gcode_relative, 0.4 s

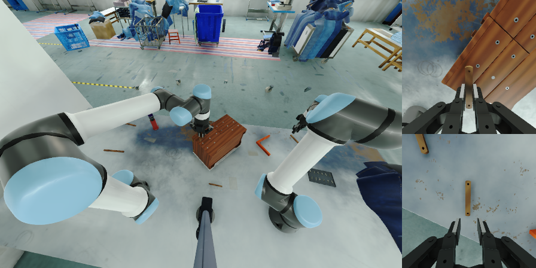R 634 -603 75, 0 0 -100, -50 87 0, 30. L 376 76 245, 0 1 -100, -8 -100 -1, 11. Camera -87 11 856, 60 9 -80, 15 -99 0

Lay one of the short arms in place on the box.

T1 G91 G1 X-0.1 Y-0.2 Z0.0
T2 G91 G1 X-1.7 Y-1.6 Z-3.6 A-0.2 B-0.2 C-0.5 S0.2
